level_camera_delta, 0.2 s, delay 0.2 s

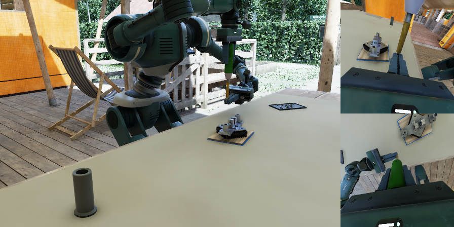R 227 122 1227, 0 100 0, -67 0 -74, 31. L 233 287 1232, -63 18 -75, -77 0 64, 3. Base. Camera 379, 0 26 96, 100 1 0

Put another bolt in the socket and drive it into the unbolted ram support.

R497490495500499500469 L500499500500500500497 B500500500
